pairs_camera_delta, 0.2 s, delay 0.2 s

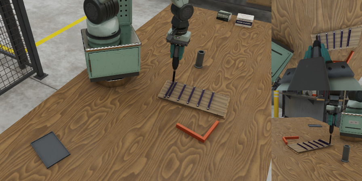R 191 -164 1176, 1 75 66, 91 27 -31, 30. Camera 809, 1 -76 -65

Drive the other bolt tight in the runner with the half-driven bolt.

position x=+0 y=+0 z=+0 rotation rx=+0.2 ry=-0.1 rz=+0.2 grip=-30
